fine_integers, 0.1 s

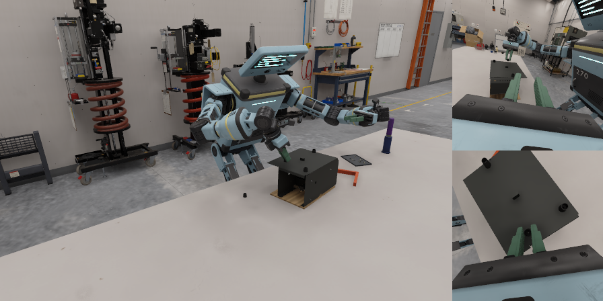R 603 -250 187, 10 49 -87, 97 -23 -1, 15. L 579 200 271, -23 -97 1, -97 23 0, 28. Base. Camera 1370 -1034 624, -79 50 -35, 55 83 -4
60298,-25050,18713,-21584,-17104,-5676,1544,57892,19950,27140,10309,-13020,10431,2828,0,0,0

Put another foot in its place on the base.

60639,-24563,17849,-21714,-17005,-5795,1246,57882,19894,27146,10336,-12999,10427,2828,4,-19,-1
